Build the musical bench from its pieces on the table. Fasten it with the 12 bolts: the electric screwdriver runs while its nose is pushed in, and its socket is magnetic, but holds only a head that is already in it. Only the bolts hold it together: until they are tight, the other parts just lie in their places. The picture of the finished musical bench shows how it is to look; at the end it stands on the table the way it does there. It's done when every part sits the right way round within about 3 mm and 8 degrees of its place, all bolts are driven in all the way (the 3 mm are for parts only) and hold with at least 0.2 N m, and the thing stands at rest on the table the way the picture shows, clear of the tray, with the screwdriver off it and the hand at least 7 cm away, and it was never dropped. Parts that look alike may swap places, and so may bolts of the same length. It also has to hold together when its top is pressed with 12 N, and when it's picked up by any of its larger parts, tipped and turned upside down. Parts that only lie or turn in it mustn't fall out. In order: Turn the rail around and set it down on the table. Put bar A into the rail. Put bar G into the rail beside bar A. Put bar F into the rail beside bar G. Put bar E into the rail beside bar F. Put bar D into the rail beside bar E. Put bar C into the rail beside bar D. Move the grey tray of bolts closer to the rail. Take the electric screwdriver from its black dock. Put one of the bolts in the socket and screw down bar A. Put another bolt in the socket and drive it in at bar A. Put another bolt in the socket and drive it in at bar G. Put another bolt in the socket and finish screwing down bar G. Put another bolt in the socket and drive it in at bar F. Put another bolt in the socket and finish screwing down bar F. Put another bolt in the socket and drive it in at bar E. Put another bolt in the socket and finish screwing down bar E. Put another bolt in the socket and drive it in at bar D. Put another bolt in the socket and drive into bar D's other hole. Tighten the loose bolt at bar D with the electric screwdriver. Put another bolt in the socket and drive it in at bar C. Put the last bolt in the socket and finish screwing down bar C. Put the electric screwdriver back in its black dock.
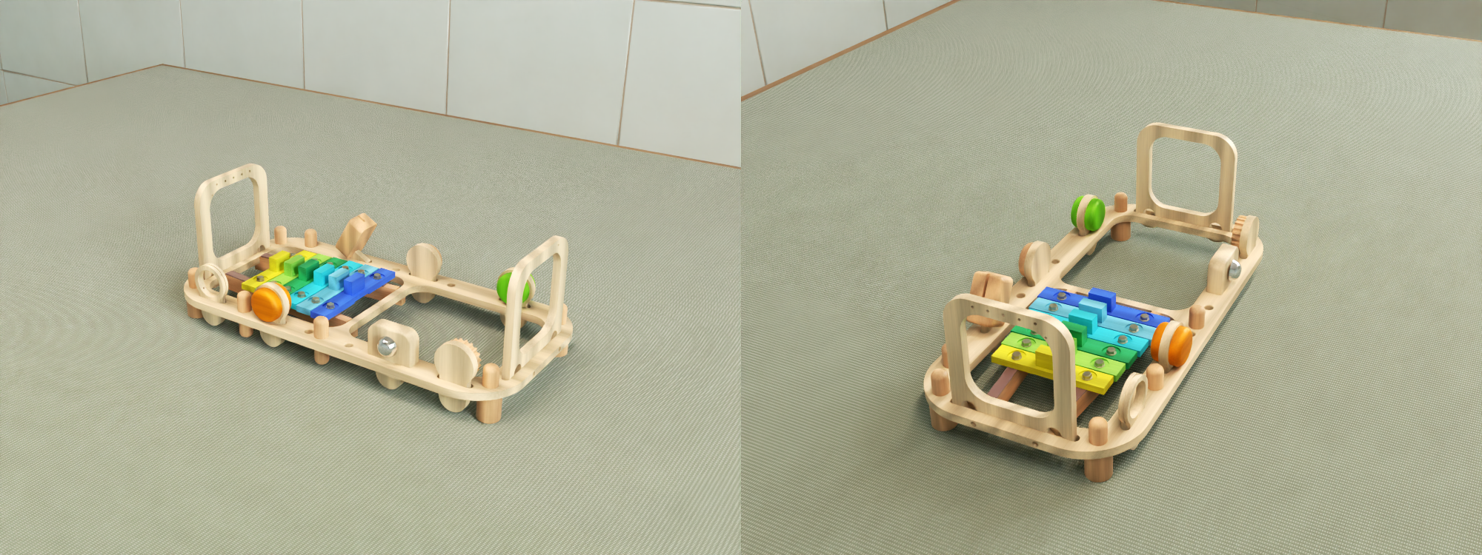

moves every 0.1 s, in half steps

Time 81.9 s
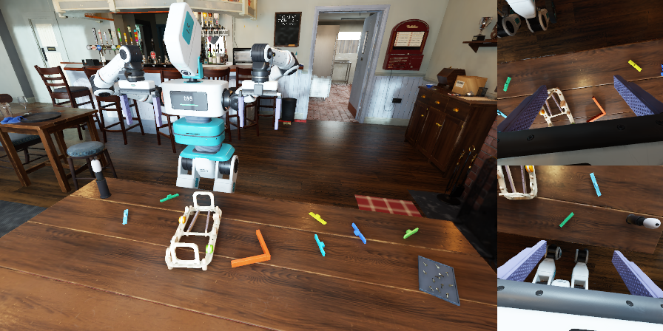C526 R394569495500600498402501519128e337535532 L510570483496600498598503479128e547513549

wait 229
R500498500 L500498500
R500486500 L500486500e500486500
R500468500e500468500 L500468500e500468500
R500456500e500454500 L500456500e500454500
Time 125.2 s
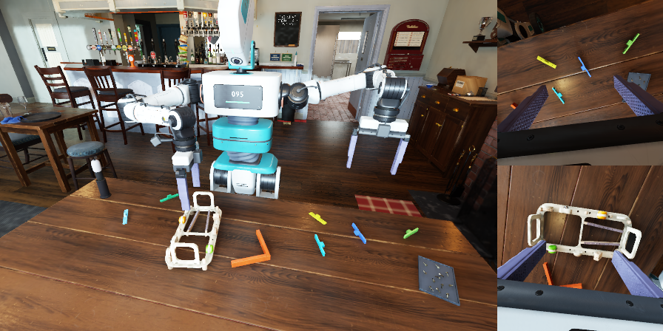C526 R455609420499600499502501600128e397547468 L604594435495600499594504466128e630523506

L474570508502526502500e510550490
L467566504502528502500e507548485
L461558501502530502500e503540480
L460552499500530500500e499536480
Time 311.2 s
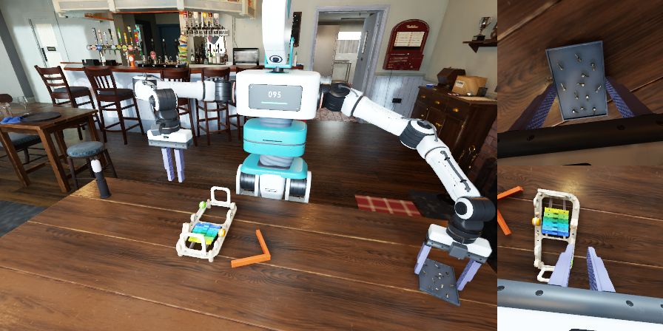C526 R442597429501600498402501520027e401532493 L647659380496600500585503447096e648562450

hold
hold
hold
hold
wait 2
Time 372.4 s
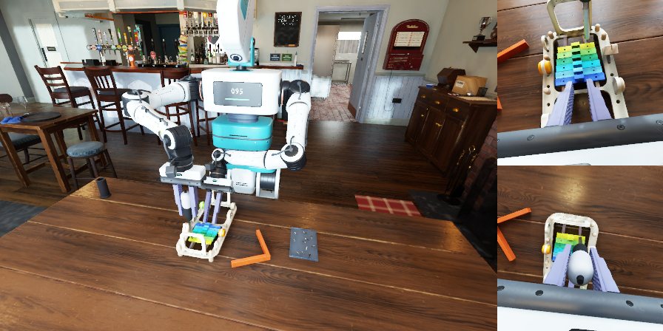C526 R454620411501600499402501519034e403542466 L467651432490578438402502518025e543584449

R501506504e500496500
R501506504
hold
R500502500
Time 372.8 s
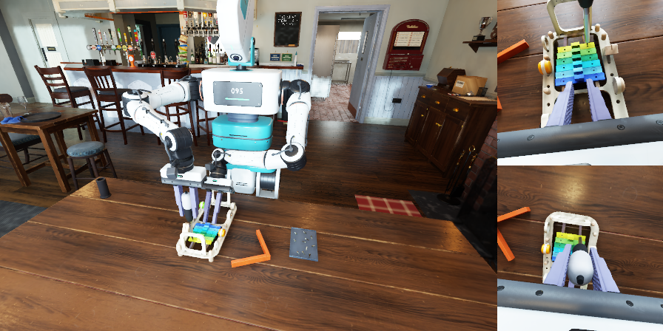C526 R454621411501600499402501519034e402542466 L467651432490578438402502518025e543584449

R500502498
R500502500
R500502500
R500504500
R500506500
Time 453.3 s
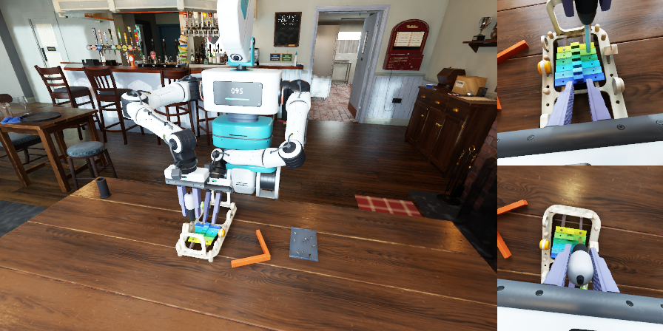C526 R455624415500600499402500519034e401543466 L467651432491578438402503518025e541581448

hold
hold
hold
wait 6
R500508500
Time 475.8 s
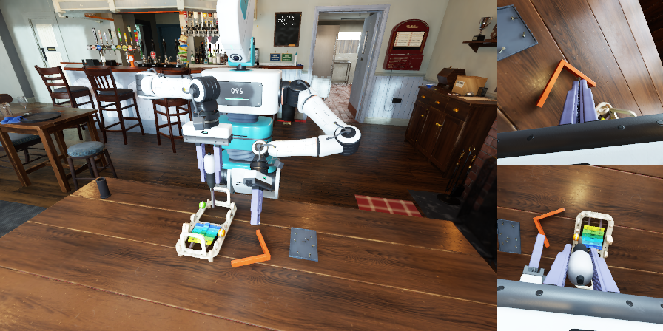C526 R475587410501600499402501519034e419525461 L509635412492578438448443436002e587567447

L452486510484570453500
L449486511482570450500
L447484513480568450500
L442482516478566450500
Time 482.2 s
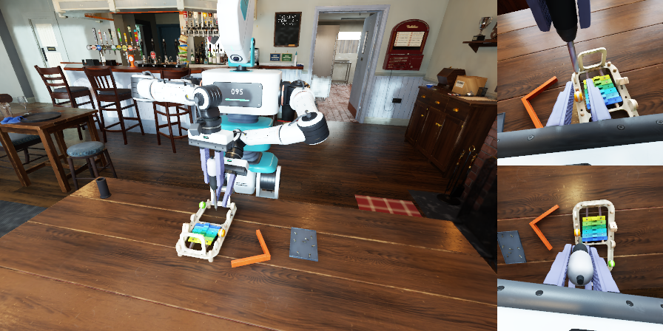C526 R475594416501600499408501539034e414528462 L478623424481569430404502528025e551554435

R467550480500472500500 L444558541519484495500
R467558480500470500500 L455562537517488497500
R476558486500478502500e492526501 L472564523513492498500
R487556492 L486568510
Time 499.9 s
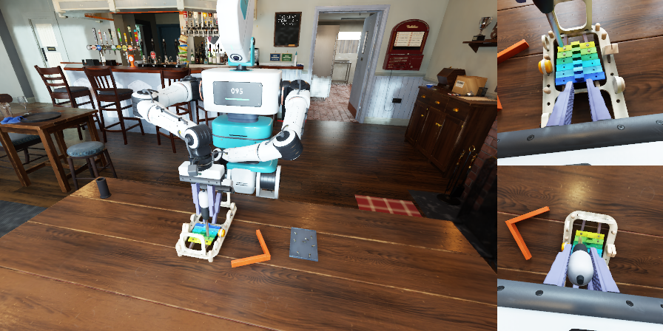C526 R468618411501600498402501519034e413541462 L467650432491578439402502518025e536570443

R500446502e496468501 L506474503
R502434500 L516470501
R508430499 L535476498501494504500
R514432498 L558484492504484513500
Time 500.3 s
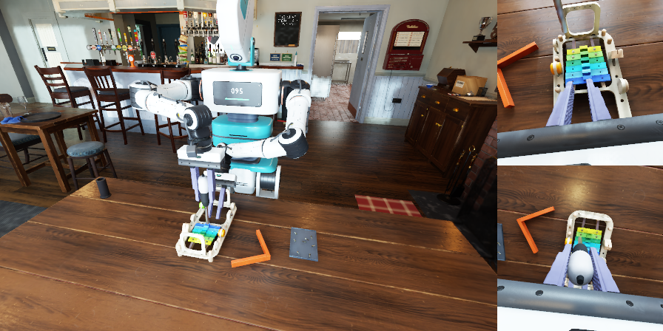C526 R469604411501600498402501519034e412534462 L473645433490579439401499515025e540568441

R519432497 L579490487508466526503
R523434496e525464498 L592496488511446541500
R523440496 L593500488514434549496e613524516
R521446496 L591500490513430551500
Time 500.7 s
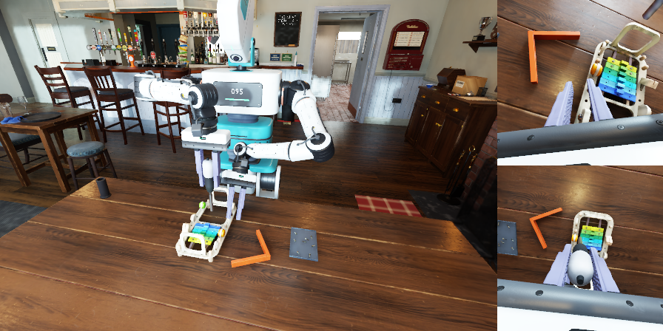C526 R474590410500600499402501519034e417527461 L493644431489581443409468472028e563571441

R514462498 L583502488513428551491
R506484499 L577504489513428551500
L573502488514428549500
R500500500 L573500488514428549500
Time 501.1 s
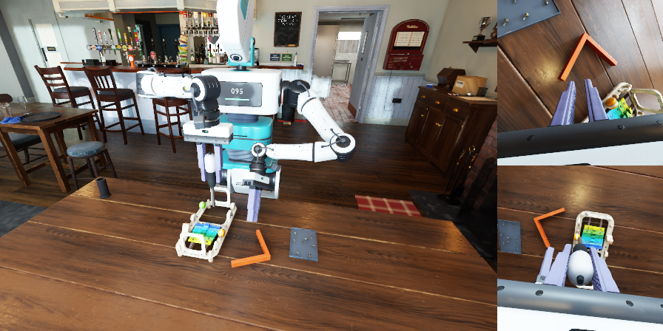C526 R475586410501600498402501519034e420525461 L508645429488583446456447427019e586576450

L573500490514426549496e579498550
L573500490512426549500
L573502490512426549500
L574502493512424547500
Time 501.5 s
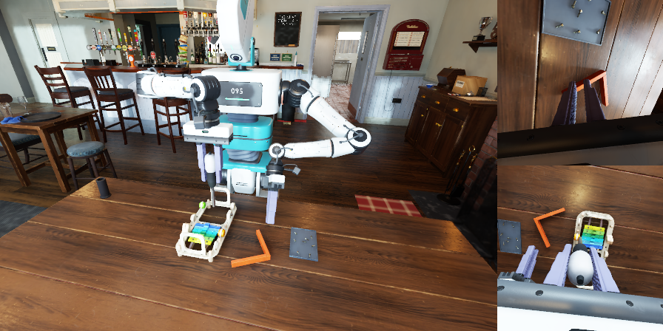C526 R475587410501600498402501519034e420525461 L523644426487584448524451416015e603574463

L577500491512424547496
L579500489512424547500
L583500488512424545500e556450550
L588502487511424544500
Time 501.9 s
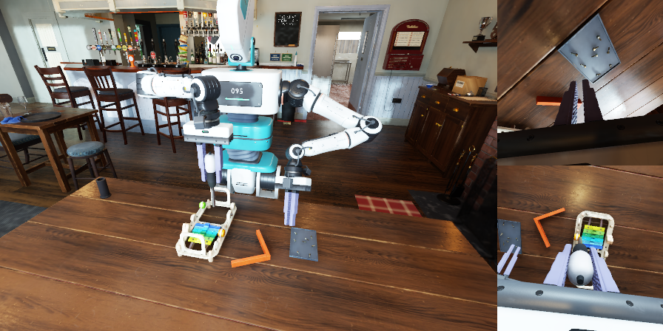C526 R475587410501600498402501519034e420525461 L540643423488585448580478445011e617566475

L588508485509428540500
L583520488508436536500
L568526492505454527503
L548530494504476513500
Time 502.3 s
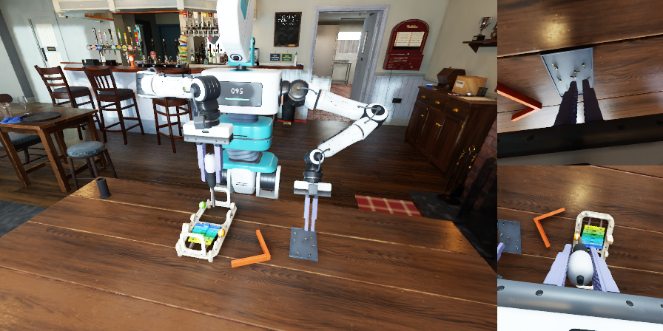C526 R475587410501600498402501519034e420525461 L557647419489585448598502482012e625556484

L527524497501490504500
L510510500500498500495
L502502500500500500500
L500500500
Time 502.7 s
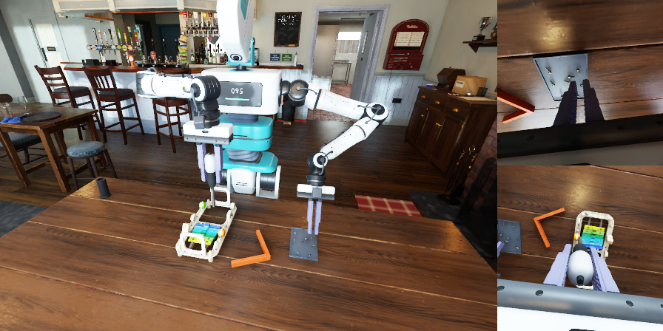C526 R475587410500600498402501519034e420525461 L559650419489585449599503485007e625556485

hold
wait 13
L500502500
L500514500
L502526502
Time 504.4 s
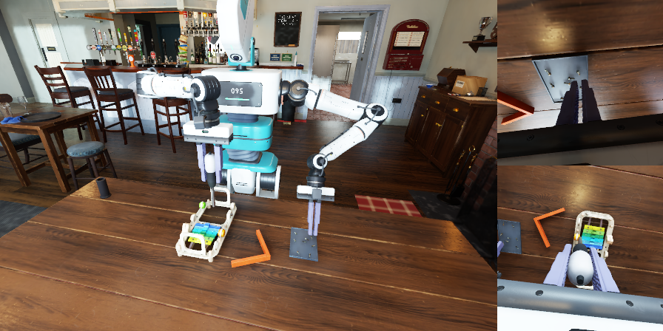C526 R475587410500600498402501519034e420525461 L559652419489585449599503485008e625556485

L502524500500498500500
L500518500
L500512500
L500506500
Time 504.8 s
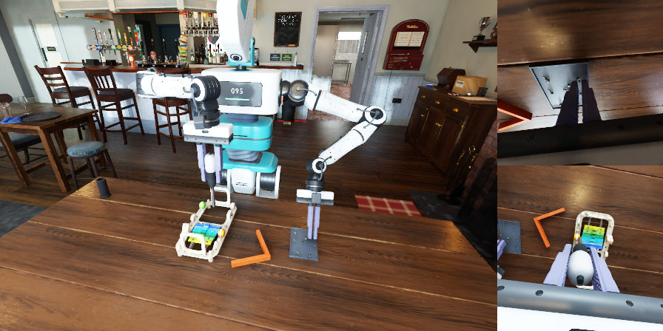C526 R475587410500600498402501519034e420525461 L559656419490585448599503486007e624559484

L498504500
L498506500
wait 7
L500502500500500500493
hold
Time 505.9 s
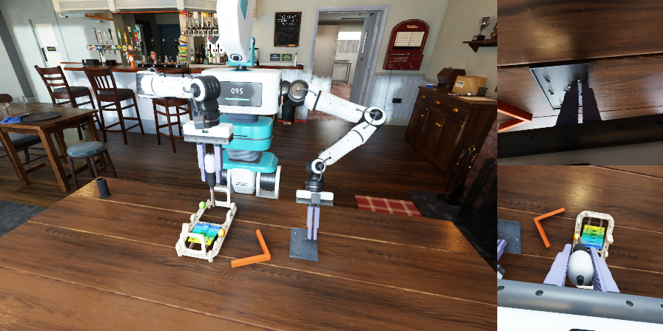C526 R475587410500600498402501519034e420525461 L559656419490585448599503485008e624560484

hold
hold
hold
hold
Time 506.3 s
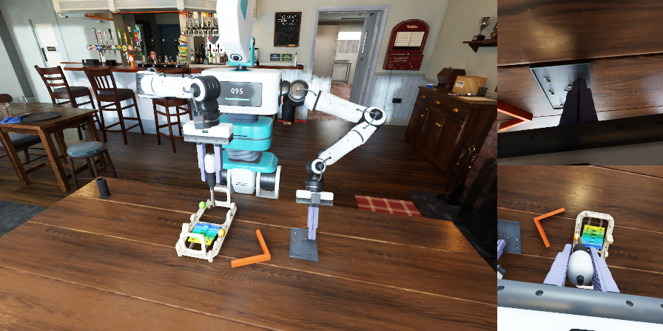C526 R475587410500600498402501519034e420525461 L559656419490585448599503485002e624559484

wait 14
L500498500
L492482501
L478460500
L457440501
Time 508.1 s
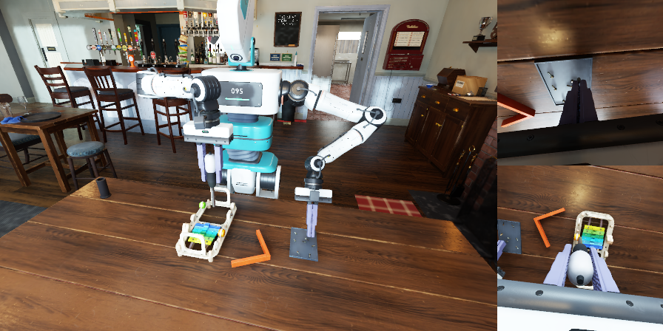C526 R475587410500600498402501519034e420525461 L556652419490585448599503486002e624559484

L439436500
L421450498e469534456
L411466499501506496500
L415476499495530485500
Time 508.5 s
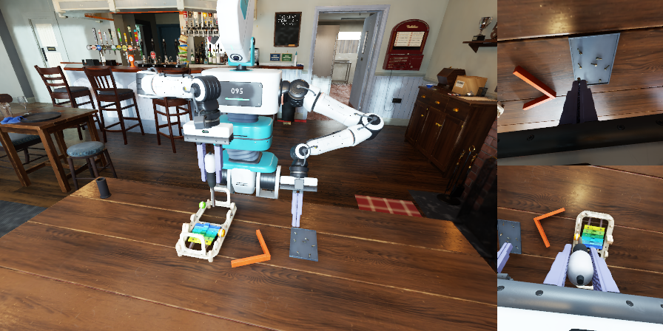C526 R475587410500600498402501519034e420525461 L540640419490585449599502484002e617566475

L424482503491554472500
L435484501486568463500
L443484498485574459500
L450486497483576458500e470498462
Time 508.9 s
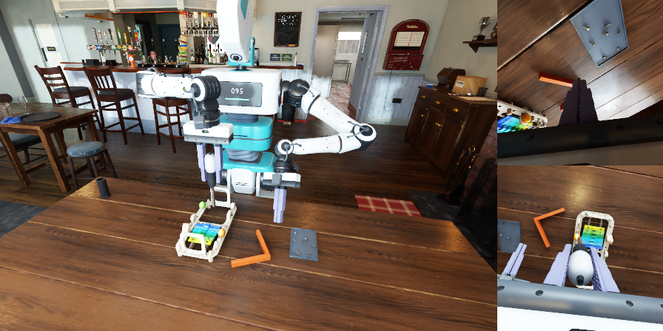C526 R475587410500600498402501519034e420525461 L525637420487583446576474441002e608572466

L454488498483576456500
L454488498482574454500
L454488498482572452500
L454488498480572452500
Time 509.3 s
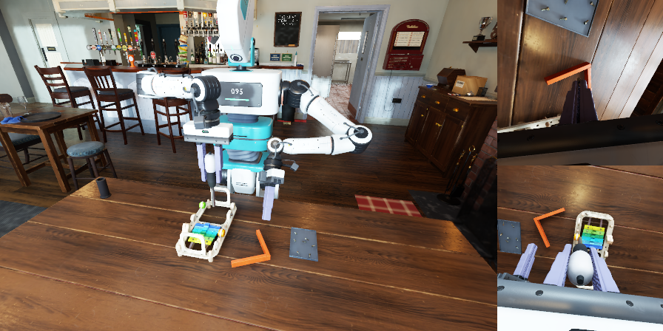C526 R475586410500600498402501519034e420525461 L515635421484581443519446418002e601571458

L455488500480572452500e462484461
L455488500478570450500
L456488498478570450500
L456488498477568447500
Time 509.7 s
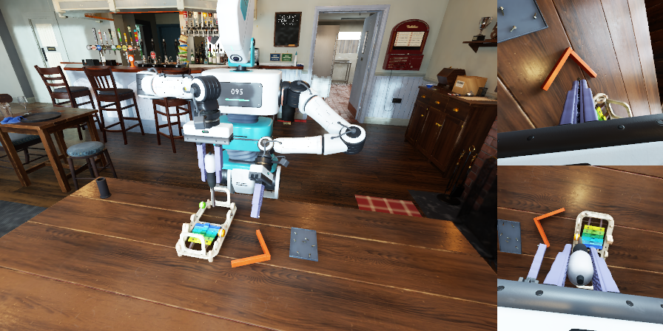C526 R475587410500600498402501519034e420525461 L507633420482577439453439436002e592567449

L456488498477566447500e446468460
L454488498477566445500
L451488500475566445500
L449488501473564445500
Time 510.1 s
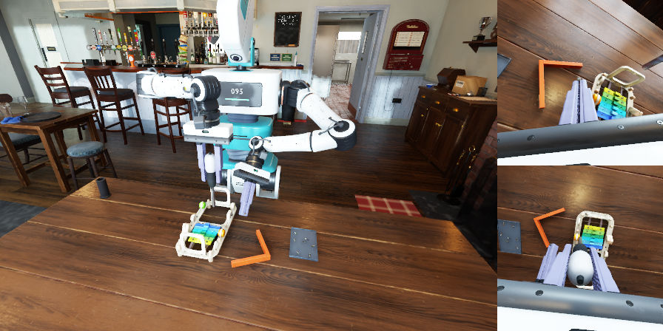C526 R475587410500600498402501519034e420525461 L498630419481573434409461483002e579560441

R500500502 L445484501473560445500
R501506508 L435482501476552449500
R502512514 L431484502483542458500
R501514516 L439486502490524478500
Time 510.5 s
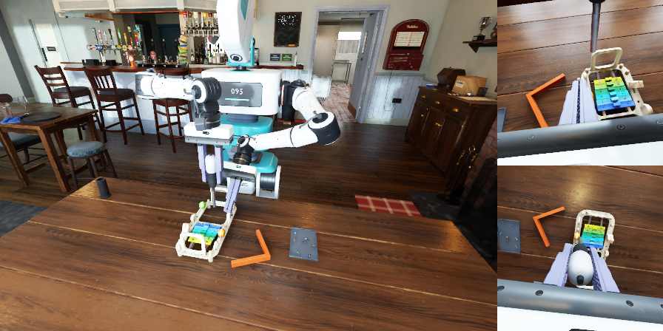C526 R476588411500600498402501519034e418525461 L485626418480567429404499526002e560552435

R503514517 L455490502
R504514515 L478494500
R502512513
R501506508
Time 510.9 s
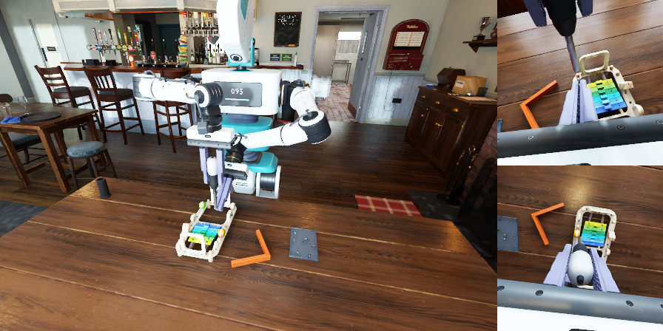C526 R476592415500600498402501519034e416527461 L479624418479567428404502530002e555552435

L500500500500500500500
hold
hold
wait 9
R502500502500516500500
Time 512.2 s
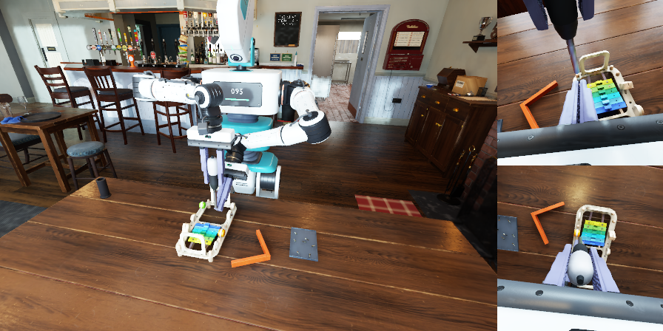C526 R476592415500600498402501519034e416527462 L479624418479567429404502530002e554552435

R503500507500534500500
R502500511500542500500
R500500510500546498500e491492503
R501500508500544498500
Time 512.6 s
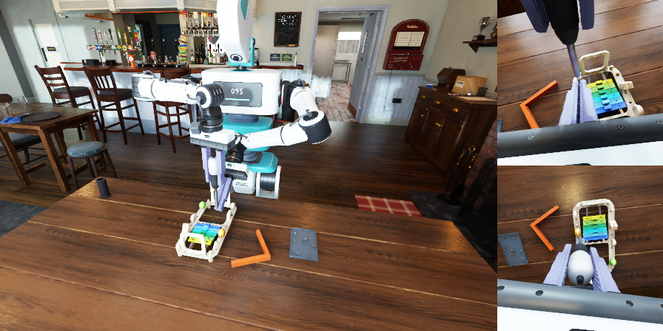C526 R477592417500600498410501544034e415527462 L479624418479567429404502530002e555552435

R499500506500538500500 L500498502
R499502504500524500500
R500502502
R500502500 L500500500
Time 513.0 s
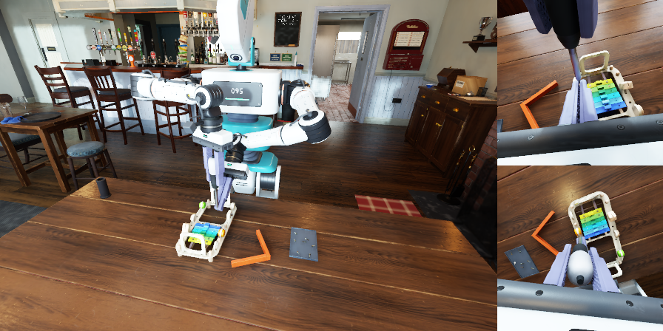C526 R476593418500600498423501564034e414526462 L479624418479567429404502529002e554552435

R500502500
R500502500
R500502502
R498504502
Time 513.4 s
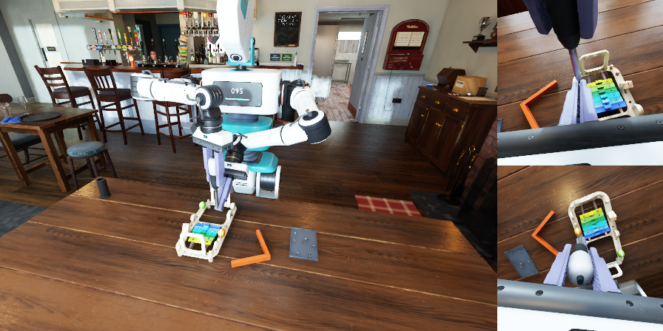C526 R476593418501600498423502564034e414527462 L479625418479567429404502530002e554552435

R498504500
hold
hold
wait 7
R502502502
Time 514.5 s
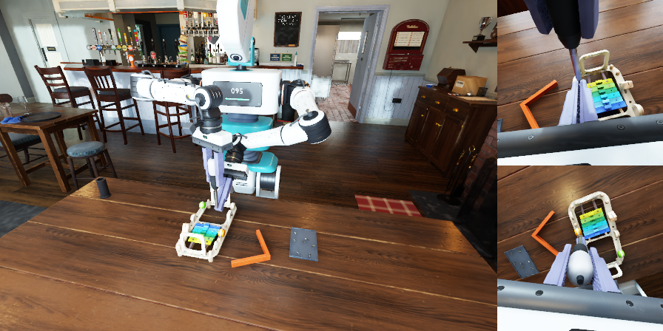C526 R476593417501600498423502564034e414527462 L479625418479567429404502530002e554552435

R502498502
R504498503
hold
hold
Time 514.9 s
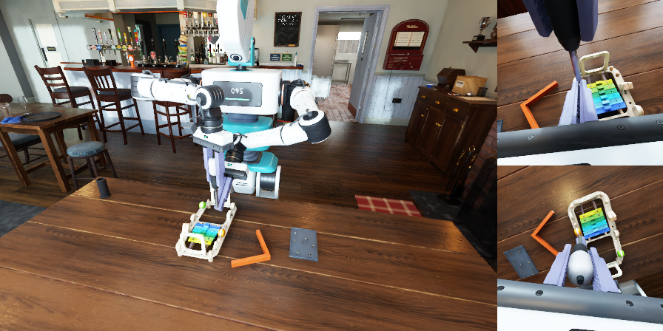C526 R476593418500600498423501564034e414527462 L479624418479567428404502529002e554552435

R502500502500500500500
hold
R500502500
R500502500
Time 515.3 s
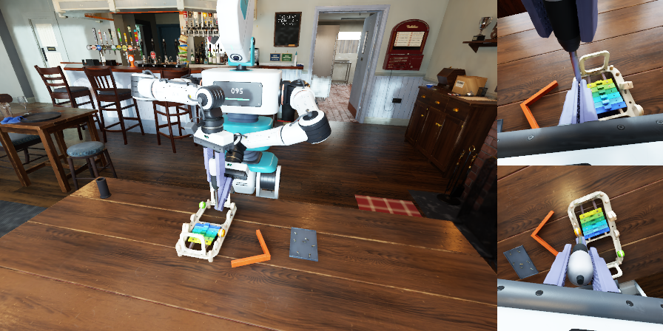C526 R477594418500600498423501564034e415527462 L479624418479567429404502529002e554552435

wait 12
L500500500500500500523
R500498500
hold
R500496500
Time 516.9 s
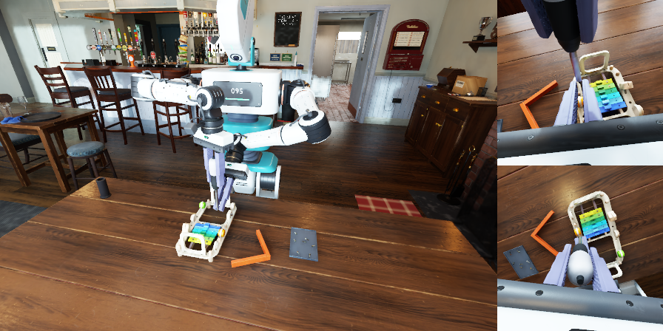C526 R477594418500600498423501564034e414527462 L479624418479567429404502529021e554552435

R500496500
hold
hold
L500500500
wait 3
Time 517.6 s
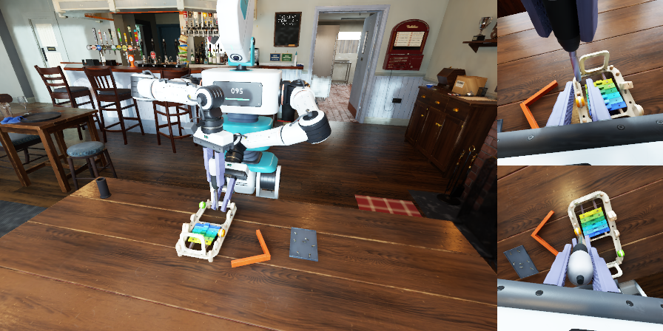C526 R477594418500600498423501564034e414527462 L479624418479567429404502529025e554552435

hold
L500500502
R499498496500496500500 L501492516
R493498491500490500500 L500484535502498498500
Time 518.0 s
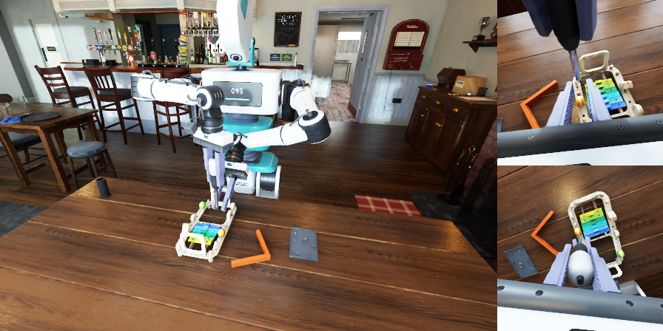C526 R476594417500600498422501563034e415527462 L479624419479567429404502529025e554552435

R486510489500474500500 L478508543511492496500
R477530492500456500500 L451544546519486495500
R473544493500446500500e483522503 L446562541519486495500
R476548496500442500500 L458564531517488495500e440538520
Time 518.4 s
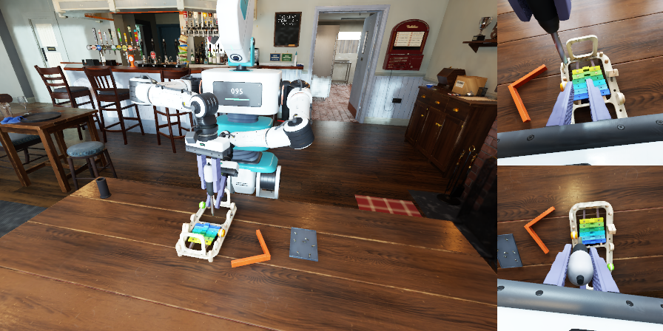C526 R472600416501600499407501537034e412531462 L471631429488575435402502521025e541559437

R486552498500460500500 L477562518511492498500
R490558496500484500500 L488562508
R492560497 L497560504
R498554498 L500550500
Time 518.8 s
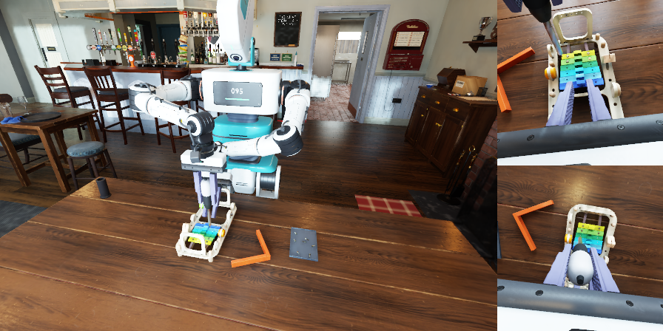C526 R470613415501600499402501519034e411537462 L468645432491578438402503518025e535566441

R500540500 L500534500
R500522502 L500520502
R500512502 L498510502
R502508500 L498504500
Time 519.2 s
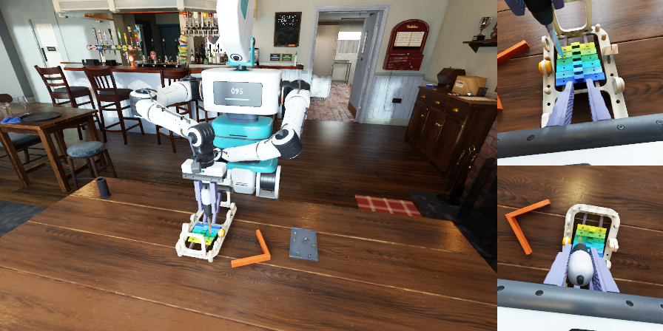C526 R469619415501600499402501519034e411541462 L467650432491578438402503518025e535569442

R502504500 L500504498
L502506498
hold
hold
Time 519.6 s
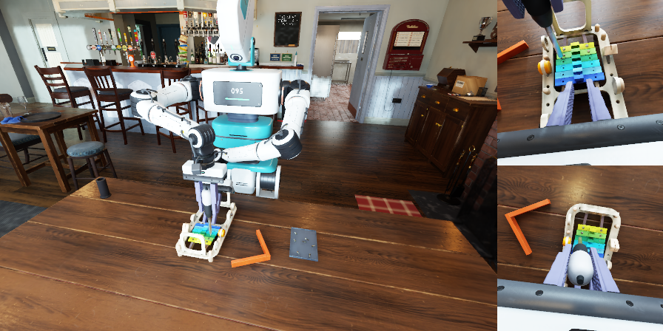C526 R470620415501600499402501519034e411541462 L467651432490578438402502518025e535569442

hold
hold
hold
hold
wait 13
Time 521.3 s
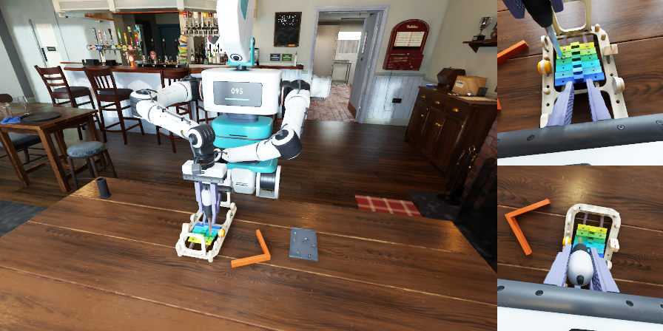C526 R470620415501600499402501519034e411541462 L467651432490578438402502518025e535569442

hold
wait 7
R500500502
R501504504
R501504504
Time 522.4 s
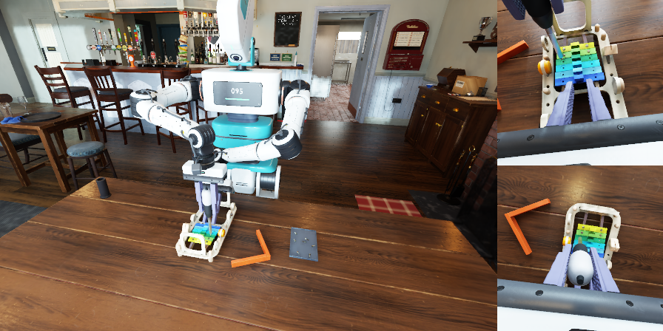C526 R470621416501600499402501519034e411542462 L467651432490578438402502518025e535569442

R499504504
hold
R498502500
R500502500
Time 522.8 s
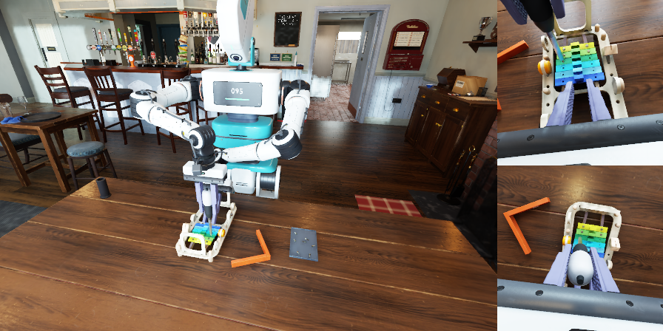C526 R470621416501600499402501519034e410542462 L467651432490578438402502518025e535569442

R500502500
R500502500
R500502500
hold
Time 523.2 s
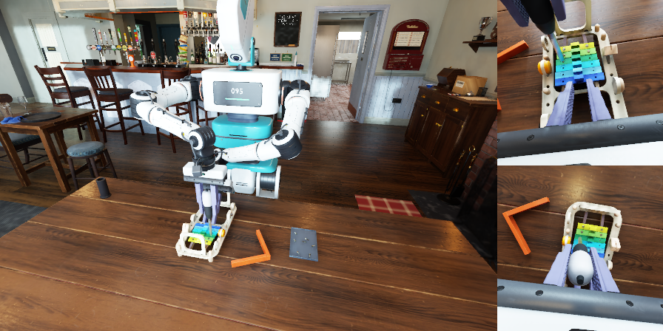C526 R470622416501600499402501519034e411542462 L467651432490578438402502518025e535569442

hold
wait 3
R500500498
hold
hold
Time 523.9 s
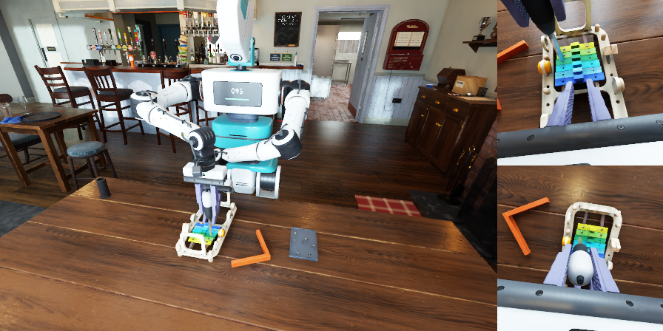C526 R470622416501600499402501519034e411543462 L467651432490578438402502518025e535569442

R498500500
R498502500
R498502500
R498502500
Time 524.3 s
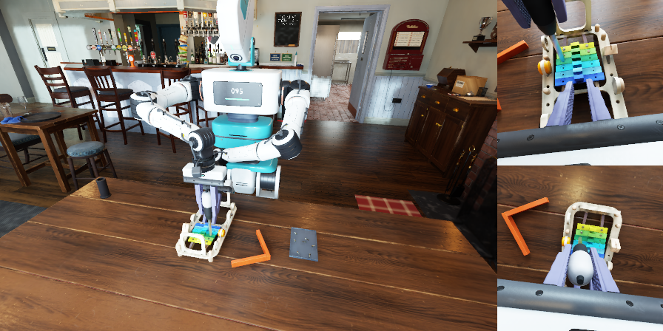C526 R469623416501600499402501519034e411543462 L467651432490578438402502518025e535569442

R500502500
hold
R500500500
R500502500
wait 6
R500504500
R500506500
